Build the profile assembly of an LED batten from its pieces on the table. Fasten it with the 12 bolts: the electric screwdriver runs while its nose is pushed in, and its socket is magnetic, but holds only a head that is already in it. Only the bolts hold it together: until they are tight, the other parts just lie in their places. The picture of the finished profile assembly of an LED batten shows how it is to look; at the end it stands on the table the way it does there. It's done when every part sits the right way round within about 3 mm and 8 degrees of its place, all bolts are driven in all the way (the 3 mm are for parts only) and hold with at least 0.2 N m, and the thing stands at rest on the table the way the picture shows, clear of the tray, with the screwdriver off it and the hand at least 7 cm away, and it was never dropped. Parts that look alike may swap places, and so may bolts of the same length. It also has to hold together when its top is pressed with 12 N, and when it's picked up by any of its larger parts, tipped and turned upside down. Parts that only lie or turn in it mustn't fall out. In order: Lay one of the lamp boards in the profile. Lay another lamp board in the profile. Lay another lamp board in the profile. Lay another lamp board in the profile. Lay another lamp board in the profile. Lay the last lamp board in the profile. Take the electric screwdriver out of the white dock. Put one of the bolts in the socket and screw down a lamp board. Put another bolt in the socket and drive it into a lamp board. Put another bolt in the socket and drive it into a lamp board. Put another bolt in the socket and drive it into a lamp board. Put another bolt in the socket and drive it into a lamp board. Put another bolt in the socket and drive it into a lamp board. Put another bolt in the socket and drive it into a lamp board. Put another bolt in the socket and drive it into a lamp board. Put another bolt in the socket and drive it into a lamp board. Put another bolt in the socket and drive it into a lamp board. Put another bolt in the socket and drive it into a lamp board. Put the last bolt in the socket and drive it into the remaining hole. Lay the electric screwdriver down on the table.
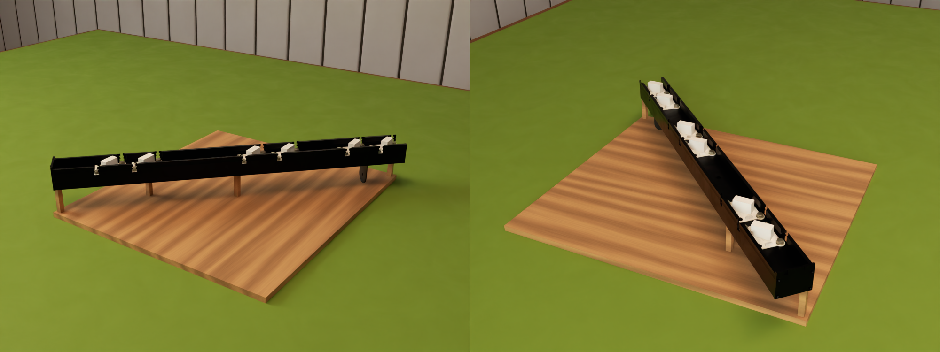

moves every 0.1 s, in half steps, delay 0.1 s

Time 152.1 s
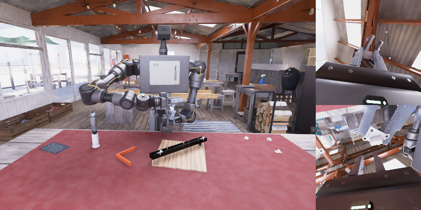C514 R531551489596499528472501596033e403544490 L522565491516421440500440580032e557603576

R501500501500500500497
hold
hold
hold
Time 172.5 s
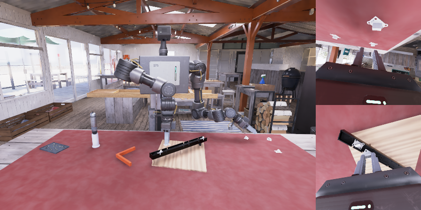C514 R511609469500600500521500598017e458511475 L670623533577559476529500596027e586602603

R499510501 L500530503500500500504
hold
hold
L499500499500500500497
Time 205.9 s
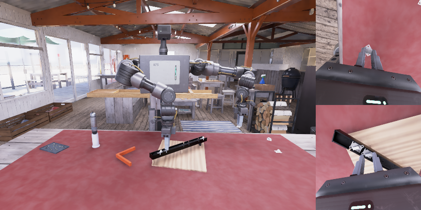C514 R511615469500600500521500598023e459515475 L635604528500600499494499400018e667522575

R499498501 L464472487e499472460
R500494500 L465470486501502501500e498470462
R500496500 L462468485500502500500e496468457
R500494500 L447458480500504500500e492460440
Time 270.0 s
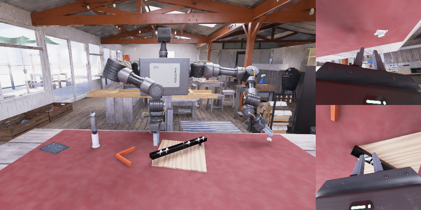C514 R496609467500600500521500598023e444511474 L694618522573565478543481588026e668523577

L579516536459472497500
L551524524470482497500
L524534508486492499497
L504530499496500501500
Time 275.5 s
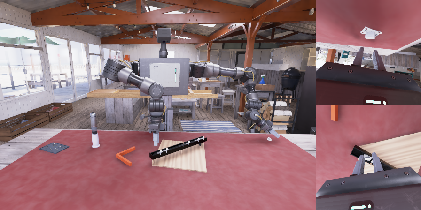C514 R496609467500600500521500598023e444511474 L705625527575562477537490592028e668524581

L491498502549542507500
L489496502551546508500
L489496502550546511500
L490496501549550510500
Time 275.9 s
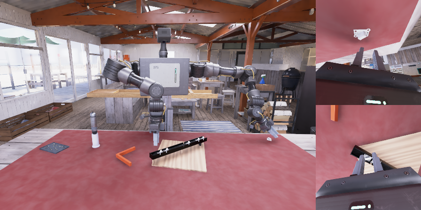C514 R496609467500600500521500598023e444511474 L703624528565573479562465570028e668522584

L490498501546552509500
L491498502545552511500
L490496504543554512500
L489494502540556512500
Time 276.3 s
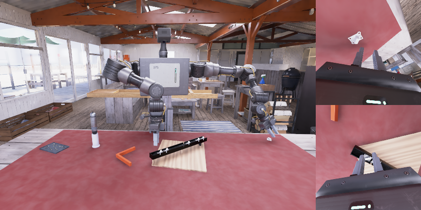C514 R496609467500600500521500598023e444511474 L701624528552583483583453529028e668520585

L489496502538558512500
L489496499535558512500
L489496502533560513500
L489494502532560514500
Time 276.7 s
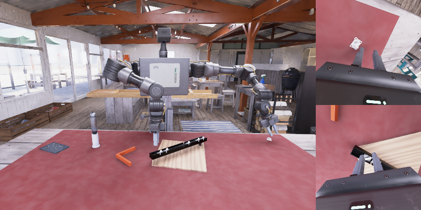C514 R496609467500600500521500598023e444511474 L699623528539591487589459482028e668519585

L489496502529560517500
L487494501526562517500
L489496502523564517500
L490494504520564517500
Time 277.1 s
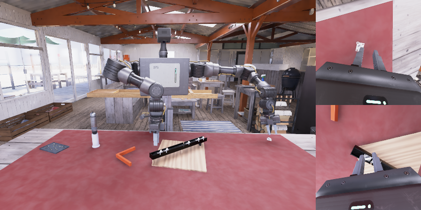C514 R496609467500600500521500598023e444511474 L697622529524597492576476439028e668519583

L488494505519564518500
L487494504517564519500
L487496501513560518500
L490496501509552516500
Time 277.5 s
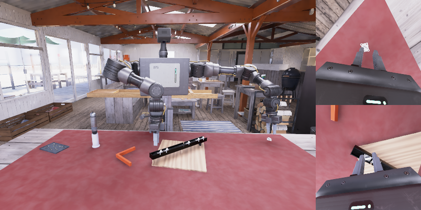C514 R496609467500600500521500598023e444511474 L694621530509600497543493410028e668520579

L493496501506542513500
L494496503504530510500
L496496501503516506500
L499498501
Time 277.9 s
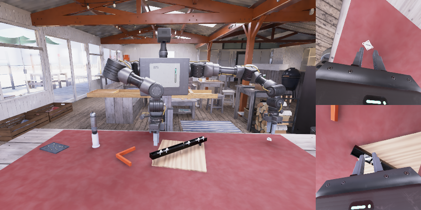C514 R496609467500600500521500598023e444511474 L693620530500600500518500402028e668520577

hold
hold
hold
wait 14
L500508500
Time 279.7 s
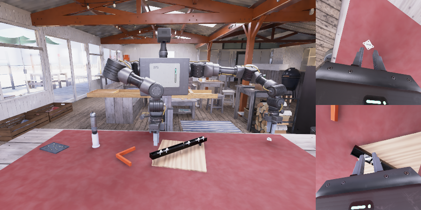C514 R496609467500600500521500598023e444511474 L693620530500600500518500402028e668520577

L500524500
L499536501
L500540500
L499536501e498506483
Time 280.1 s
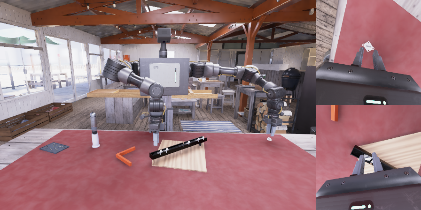C514 R496609467500600500521500598023e444511474 L693626530500600500518500402028e668522574

L499528501
L500516500
hold
hold
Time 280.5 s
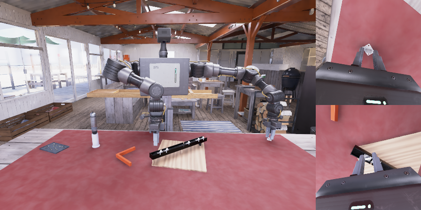C514 R496609467500600500521500598023e444511474 L693630530500600500518500402028e668523572

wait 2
L500500500500502500500
hold
L499500501500500500497
L499500501500500500496
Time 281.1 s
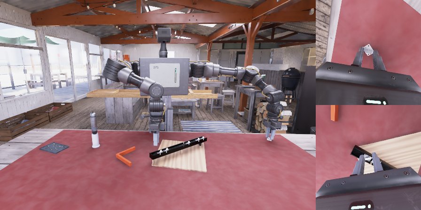C514 R496609467500600500521500598023e444511474 L693630530500600500517500401028e668523572

L500498500500500500509
L500498500500500500497
hold
hold
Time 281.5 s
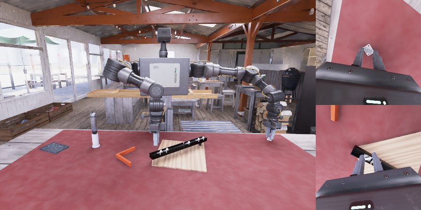C514 R496609467500600500521500598023e444511474 L693630530500600500517500401027e668523572

L500500500500500500509
L500500500500500500497
hold
L500500500500500500497
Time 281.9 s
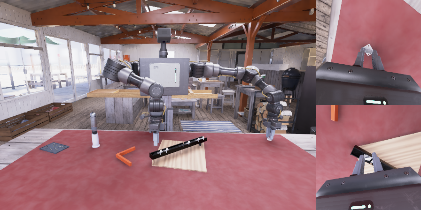C514 R496609467500600500521500598023e444511474 L693630530500600500517500401022e668523572

L500500500500500500497
hold
L499498501500500500497
L499500501500500500497
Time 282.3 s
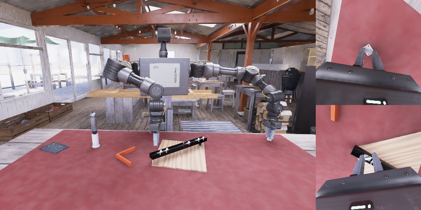C514 R496609467500600500521500598023e444511474 L693630530500600500517500401018e668523572

hold
hold
L500500500500500500496
L500500500500500500509
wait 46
R496496501499498499504 L500494500
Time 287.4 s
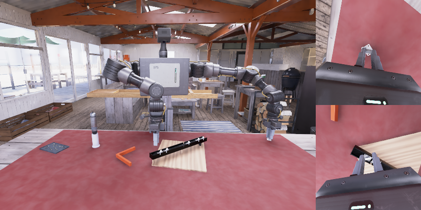C514 R496609467500600500521500598023e444511474 L693630530500600500517500401018e668523572

R486486505499488496500 L499474499
R473472509496478493500 L489456497500504500500
R457458515493466490500 L465450491500520500500
R445448520491458487504 L440456484500540500500
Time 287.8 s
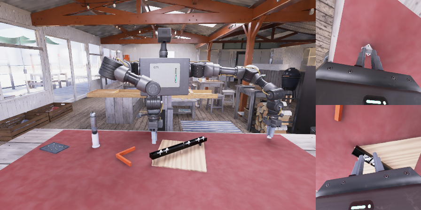C514 R492604469504600498507502600027e435507475 L690624529500600500512500401018e668520576

R438442521489452485500 L419470476500554500500
R437438522489450485503 L405482470500562500500
R437436522488448487500e389456541 L400488470500566500500
R437436522485448487504 L398488468500566500500
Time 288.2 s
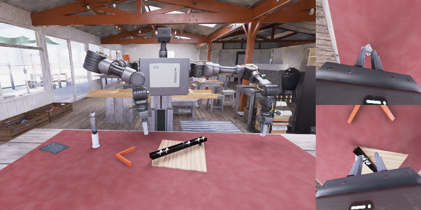C514 R479592473516598493474511596034e413498481 L673619524501600500471500404018e668519576

R435436524482450486500 L398488471501566501500e497496467
R434436525481450488503 L395488471501566501500
R429440523479450489500 L395488471501566501500
R428444519478450490504 L397488469499566501500
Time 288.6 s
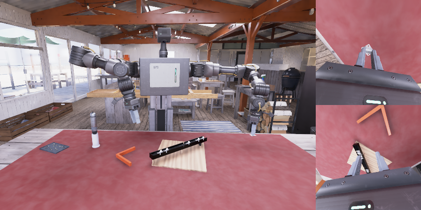C514 R466579478528595487444527579041e389493494 L652617518501600500431501427018e667519569

R426446516476450489500 L398488471499564501500
R423450513475448490504 L398490471500566500500
R416460511474450492500 L399490472501566501500e480496421
R412466507471452491503e410538624 L398488471501566501500
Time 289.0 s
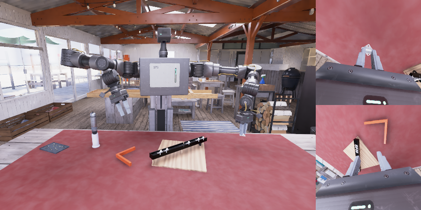C514 R450569481539590483424542549050e367497516 L632615512500600500406500465018e664519555

R409472507469452493500 L398488471501566501500e467496413
R409472507468454494504 L395488471500566500500
R410478514468454494500 L397494472500566500500
R414474516465456494503 L400490470499564501500
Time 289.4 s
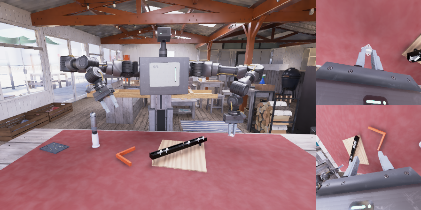C514 R432564483550584478416553513057e354507541 L611612507500600500401500510018e657519537

R414474521463456495500 L397490469501566501500e437488403
R415476526462458497504e484564595 L399488472501564501500e427472402
R416478533462458497500 L401486471500566500500
R416486538459458497504 L399488472500566500500
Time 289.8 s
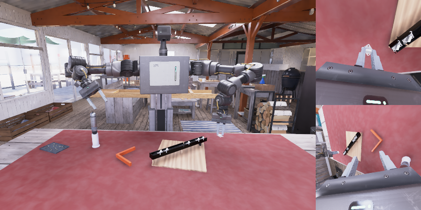C514 R415559488560575474420554474064e350520562 L591611501500600500416500554018e642516518

R420490540458460498500e501536585 L397484469499566501500
R424508544456460499504e504516588 L400490470500566500500e409488426
R430522547456462499500e507500585 L401488471500566500500
R435532548453464499503 L401486471500564500500
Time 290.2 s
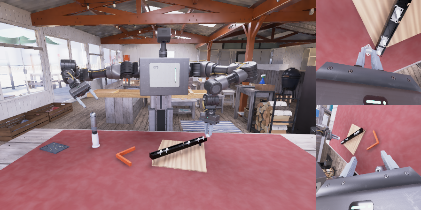C514 R400560497569566470433542439072e351525580 L571608495500600500448500586018e624513503

R441544551453466499500 L397486472499566501500
R445552553453468499504 L399490472499566501500
R446554551455470501500 L401488471500564500500
R451552547456472502500 L404492471501562501500
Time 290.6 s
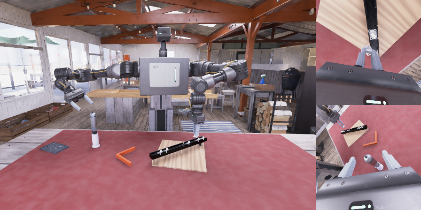C514 R388569507577554466450519416079e353526592 L550606489500600500492500600018e605512494

R470548535462478502500 L416500476500554500500
R491540519472484501500 L440514481499540501500
R511530503e503516503 L468526491499522501500
R522518494496498501505 L492530497
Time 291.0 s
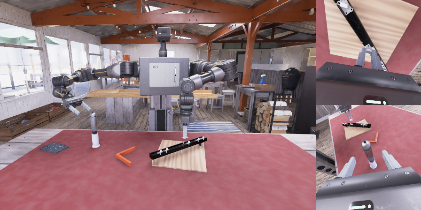C514 R384578512580548465460500408079e354526594 L537607485500600500521500598018e592513490

L500520500
hold
R500500500500500500497
hold
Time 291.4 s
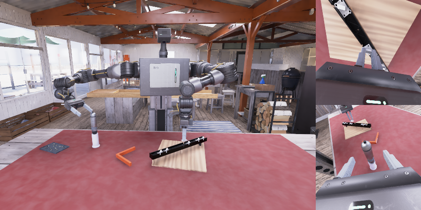C514 R386579511580548465460500408084e354528595 L537610485500600500521500598018e592515490

L500500500
hold
hold
hold
